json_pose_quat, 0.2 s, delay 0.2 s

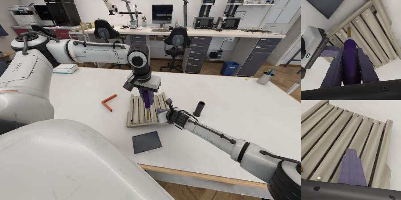R 525 289 804, 40 71 -58, 87 -49 0, 0. L 432 302 949, 24 6 -97, -27 96 0, 30. Base. Head 38 42. Camera 134 51 1307, 58 46 -67, 62 -78 0
{"right": {"position": [0.525, 0.289, 0.804], "rotation": [0.232, -0.766, -0.449, -0.396], "gripper": 0.000}, "left": {"position": [0.432, 0.302, 0.949], "rotation": [0.122, -0.134, 0.983, 0.015], "gripper": 0.030}, "base": [0.000, 0.000, 0.000], "head": [0.670, 0.736]}

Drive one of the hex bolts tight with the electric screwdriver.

{"right": {"position": [0.525, 0.287, 0.796], "rotation": [0.228, -0.770, -0.449, -0.391], "gripper": 0.001}, "left": {"position": [0.433, 0.302, 0.944], "rotation": [0.121, -0.134, 0.983, 0.015], "gripper": 0.020}, "head": [0.673, 0.736]}
